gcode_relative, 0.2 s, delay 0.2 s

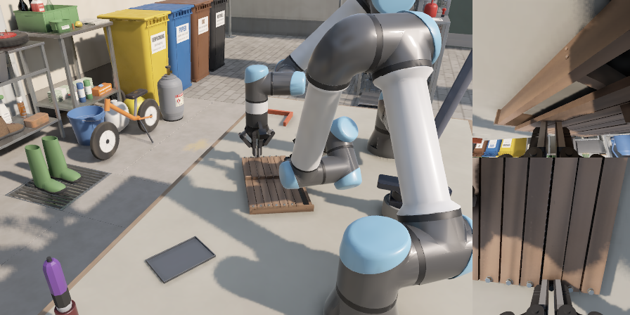R 488 -143 815, -2 -1 -100, 84 54 -2, 5. L 360 -106 811, 64 -37 -68, 50 87 0, 8. Camera 72 1046 1454, 34 -82 -47, -93 -38 -2

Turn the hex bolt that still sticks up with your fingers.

T1 G91 G1 X0.0 Y0.0 Z0.0 A0.0 B0.0 C0.0 S0.0
T2 G91 G1 X0.0 Y0.0 Z0.0 A0.0 B0.0 C0.0 S8.5
